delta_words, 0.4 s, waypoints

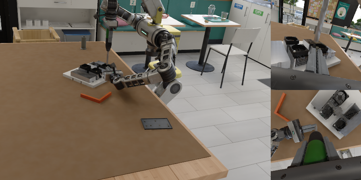R -106 517 1705, -1 100 -1, -39 0 92, 37. L -97 709 1699, -39 0 92, 92 0 39, 2. Base. Camera 818, 5 44 90, 99 -11 0

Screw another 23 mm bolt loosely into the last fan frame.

R right 5 down 12 away 2 tipaway 0 close 37 L right 0 tipaway 0 open 3 B500500500
